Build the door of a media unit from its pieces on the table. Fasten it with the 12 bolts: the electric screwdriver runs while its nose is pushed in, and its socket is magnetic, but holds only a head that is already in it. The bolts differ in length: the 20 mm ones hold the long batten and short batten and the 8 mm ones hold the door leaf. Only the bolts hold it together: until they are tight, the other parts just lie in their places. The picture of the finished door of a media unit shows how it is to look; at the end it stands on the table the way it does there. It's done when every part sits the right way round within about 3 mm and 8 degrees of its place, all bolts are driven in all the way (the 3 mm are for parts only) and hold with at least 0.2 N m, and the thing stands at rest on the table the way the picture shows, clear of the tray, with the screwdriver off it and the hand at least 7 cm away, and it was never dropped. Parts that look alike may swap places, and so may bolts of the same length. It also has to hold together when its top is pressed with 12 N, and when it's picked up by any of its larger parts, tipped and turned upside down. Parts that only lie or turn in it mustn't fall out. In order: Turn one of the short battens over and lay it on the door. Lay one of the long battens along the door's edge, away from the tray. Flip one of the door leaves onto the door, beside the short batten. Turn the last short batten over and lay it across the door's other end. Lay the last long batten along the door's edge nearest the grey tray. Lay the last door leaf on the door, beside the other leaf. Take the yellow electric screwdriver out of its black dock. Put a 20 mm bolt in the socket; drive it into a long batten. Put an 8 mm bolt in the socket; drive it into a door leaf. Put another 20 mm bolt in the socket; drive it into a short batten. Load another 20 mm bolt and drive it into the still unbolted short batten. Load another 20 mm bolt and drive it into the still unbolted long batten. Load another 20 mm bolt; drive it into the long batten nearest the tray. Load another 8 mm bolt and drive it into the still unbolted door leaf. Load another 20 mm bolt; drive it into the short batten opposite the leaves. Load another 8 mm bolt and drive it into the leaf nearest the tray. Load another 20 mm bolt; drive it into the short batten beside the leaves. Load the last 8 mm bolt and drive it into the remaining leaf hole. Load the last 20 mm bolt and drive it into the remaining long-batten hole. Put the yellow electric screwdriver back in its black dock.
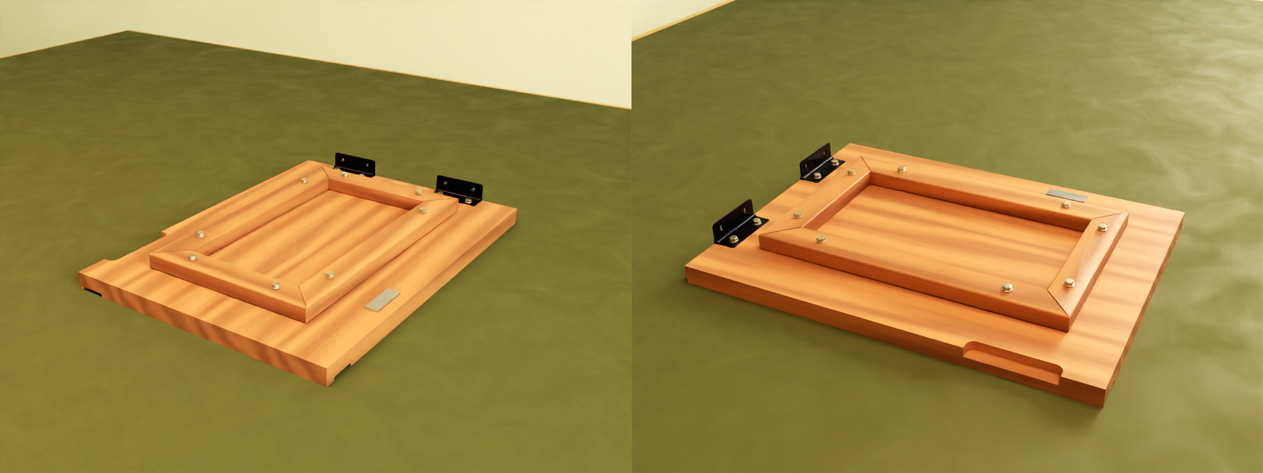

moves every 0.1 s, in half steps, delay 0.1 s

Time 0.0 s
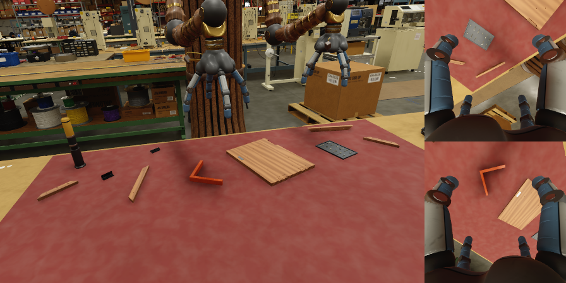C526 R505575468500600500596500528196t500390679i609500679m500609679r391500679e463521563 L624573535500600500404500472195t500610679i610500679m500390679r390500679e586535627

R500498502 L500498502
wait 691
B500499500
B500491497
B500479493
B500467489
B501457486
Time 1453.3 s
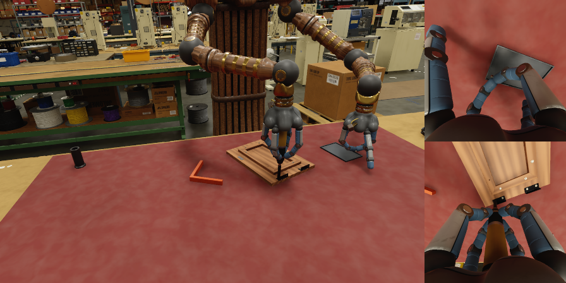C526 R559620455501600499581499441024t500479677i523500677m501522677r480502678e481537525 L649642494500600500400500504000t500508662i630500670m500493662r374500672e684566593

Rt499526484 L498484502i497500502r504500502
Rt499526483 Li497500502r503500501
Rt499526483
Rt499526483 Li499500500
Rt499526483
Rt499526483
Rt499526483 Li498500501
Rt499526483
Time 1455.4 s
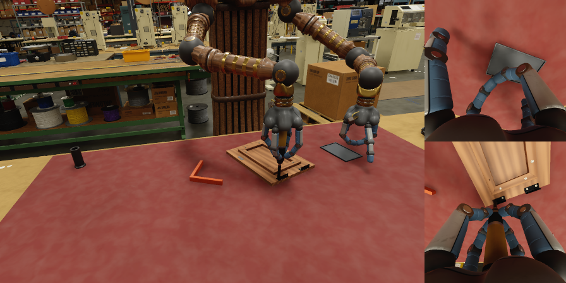C526 R559619455501600499581499441024t500479677i523500677m501522677r480502678e481537525 L648634495498600500400498507000t500508662i624500673m500493662r377500673e686563594

Rt499526483 L465440528498532520500
Rt499526483 L452450538497544527500e517500522
Rt499526483 L441466547494554533500m500503498
Rt499526483 L438484554490560537500
Rt499526483 L437496558487560540500e499538544
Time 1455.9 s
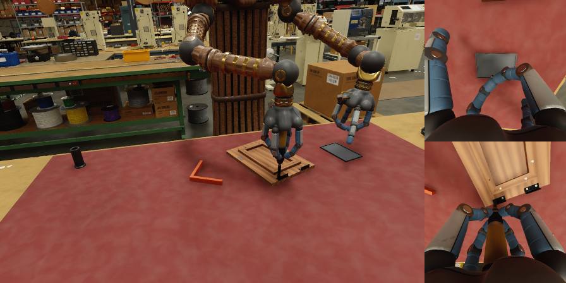C526 R559619455501600499581499441024t500479677i523500677m501522677r480502678e481537525 L638622503479598500410481540000t500508662i624500673m500493662r377500673e690564600

Rt499526483 L433502559483560542500
Rt499526483 L433502559479558543500
Rt499526483 L430500557475556543500
Rt499526483 L430496557471554542500e475554547
Rt499526483 L430494555465552543500
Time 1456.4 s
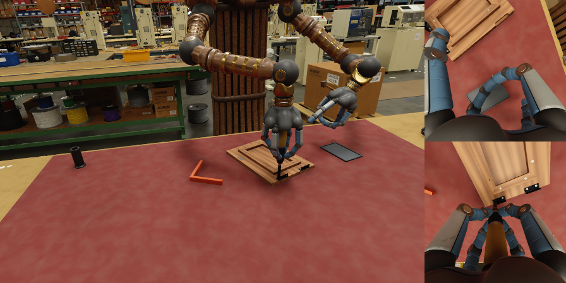C526 R559620455501600499581499441024t500479677i523500677m501522677r480502678e481537525 L617621520442582504462469587000t500508662i624500673m500493662r377500673e687580617

Rt499526483 L434494552463548543500
Rt499526483 L439492548466540538500
Rt499526483 L448492540472532532500
Rt499526483 L461492531479522525500e476526519
Rt499526483 L474494519486514516500
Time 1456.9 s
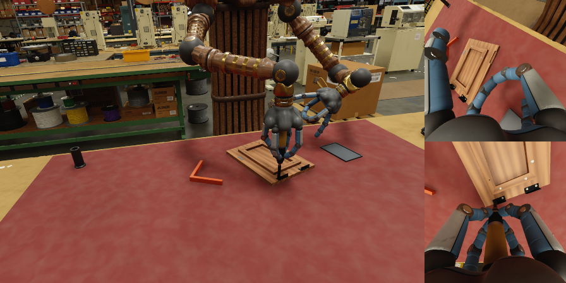C526 R559620455501600499581499441024t500479677i523500677m501522677r480502678e482537525 L600618533420560508505494600000t500508662i624500673m500493662r377500673e677593629

Rt499526483 L487496510493506507500
Rt499526483
Rt499526483
Rt499526483
Rt499526483
Rt499526483
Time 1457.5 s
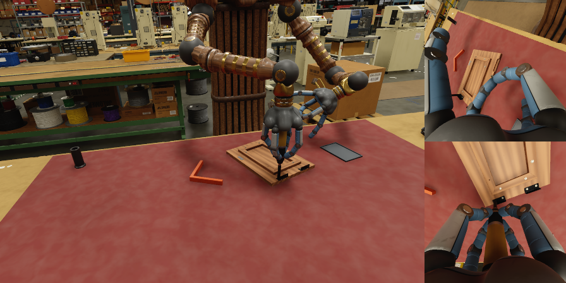C526 R559619455501600499581499441024t500479677i523500677m501522677r480502678e482537525 L598617534418556508509499600000t500508662i624500673m500493662r377500673e676594630

Rt499521487i472501483m497471481r526497483
Rt499515492i480501490m496478488r518497490
Rt499511494i486501494m497484492r512497494
Rt499509496i490501496m497488494r509497496
Rt499507497i493501497m497491495r506497497
Rt499506497i495501498m497493496r505497498
Rt499505498i496500498m498494497r504498498
Rt500504499i497500499m498495498r503498499
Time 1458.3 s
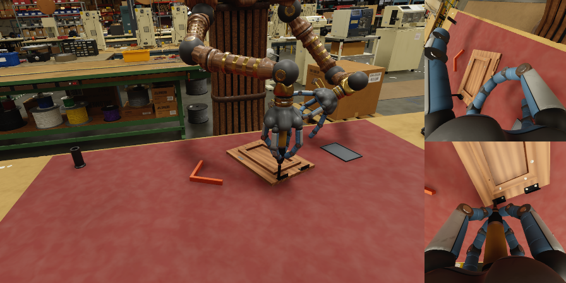C526 R559619455501600499581499441026t500478678i524501678m500523678r478501678e482537525 L598617534418556508509499600000t500508662i624500673m500493662r377500673e676594630

Rt500503499m499496499r503499499
Ri498500499r502499499
Rt500506497i493500497m499492497r507499497
Rt500514492i481500490m499480489r519499489
Rt500523486i468500480m499468479r532499479
Rt499526483i464500475m499463474r536499475
hold
Rm499464475
Ri465499476
Rr535500476
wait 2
Rt499526484
